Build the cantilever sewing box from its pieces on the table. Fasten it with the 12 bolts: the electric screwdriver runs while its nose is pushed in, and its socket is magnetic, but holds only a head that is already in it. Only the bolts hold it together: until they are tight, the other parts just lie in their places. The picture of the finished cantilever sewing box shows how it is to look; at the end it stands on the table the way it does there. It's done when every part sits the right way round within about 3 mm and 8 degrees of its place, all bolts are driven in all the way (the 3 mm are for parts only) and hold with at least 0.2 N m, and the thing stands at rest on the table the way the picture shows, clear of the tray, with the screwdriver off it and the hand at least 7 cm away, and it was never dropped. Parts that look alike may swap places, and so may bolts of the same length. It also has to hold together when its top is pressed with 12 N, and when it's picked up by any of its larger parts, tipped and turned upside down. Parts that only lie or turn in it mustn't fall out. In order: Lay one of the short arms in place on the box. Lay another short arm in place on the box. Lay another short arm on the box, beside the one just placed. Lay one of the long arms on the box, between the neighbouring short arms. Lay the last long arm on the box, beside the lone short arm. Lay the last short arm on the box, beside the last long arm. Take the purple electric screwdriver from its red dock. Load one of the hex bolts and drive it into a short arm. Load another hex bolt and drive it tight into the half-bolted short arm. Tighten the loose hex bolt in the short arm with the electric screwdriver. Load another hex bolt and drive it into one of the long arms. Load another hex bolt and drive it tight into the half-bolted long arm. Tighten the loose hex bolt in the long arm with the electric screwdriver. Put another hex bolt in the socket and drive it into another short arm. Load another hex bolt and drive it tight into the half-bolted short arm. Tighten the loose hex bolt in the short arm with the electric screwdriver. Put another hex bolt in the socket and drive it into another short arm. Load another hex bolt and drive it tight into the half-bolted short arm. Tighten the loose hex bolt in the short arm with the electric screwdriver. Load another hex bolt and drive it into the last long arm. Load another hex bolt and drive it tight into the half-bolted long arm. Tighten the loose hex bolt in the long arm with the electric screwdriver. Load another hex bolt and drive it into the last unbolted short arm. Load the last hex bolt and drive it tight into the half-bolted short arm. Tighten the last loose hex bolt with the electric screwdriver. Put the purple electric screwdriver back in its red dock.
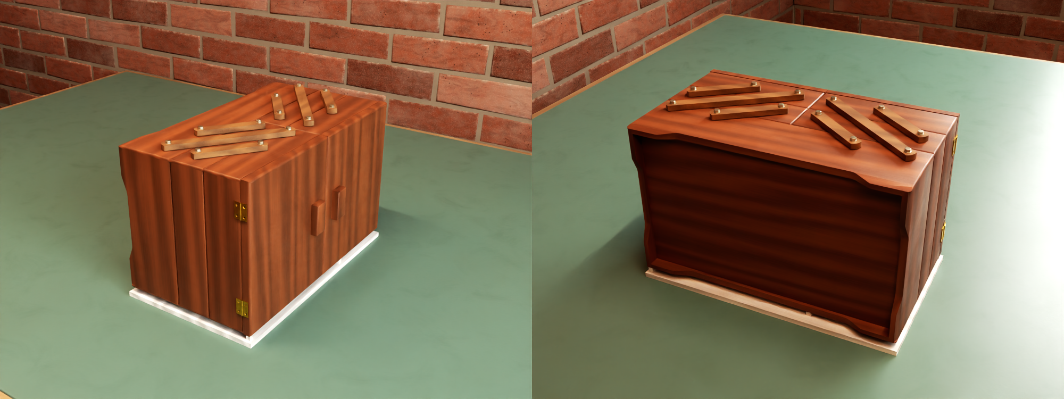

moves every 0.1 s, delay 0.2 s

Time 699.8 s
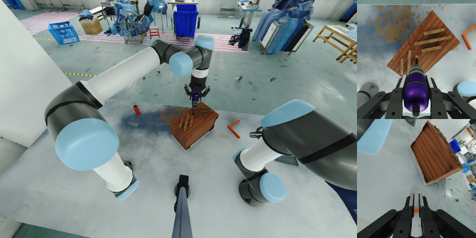C553 R623672349419555521479440577009 L524618378499600499599501485036

R532515496507492486500
R530514495507491486500
R530513494506491486500
R531512494505491486500
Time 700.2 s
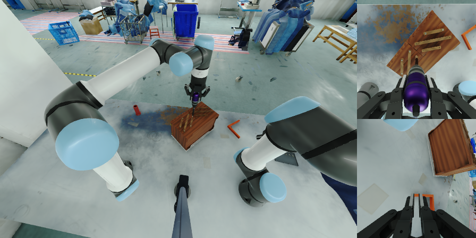C553 R636678347429568519459438566009 L524618378499600499599501485036

R531513494505491486500
R531514494504491485500
R532514494503491485500
R532513494503491485500
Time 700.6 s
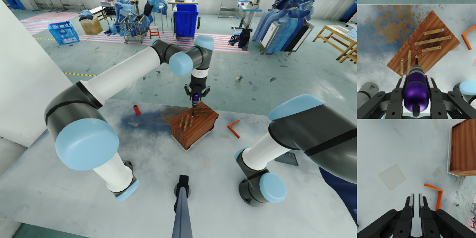C553 R648683344439577517441441556009 L524618378499600499599501485036

R531513494503491485500
R531512495502491484500
R529511495500491484500
R527511495499490485500
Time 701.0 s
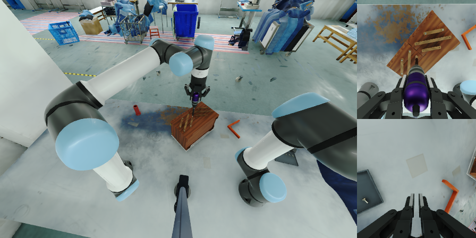C553 R663690341456589514422454542009 L524618378499600499599501485036

R525512495499490485500
R523511496499491485500
R521510496498491485500
R517509496496491485500
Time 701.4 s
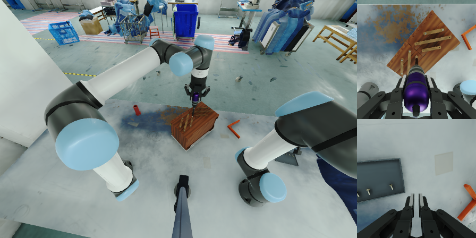C553 R675695339474596509409472530009 L524618378499600499599501485036

R514509497495491485500
R511509499497494489500
R508509499498497493500
R504506500
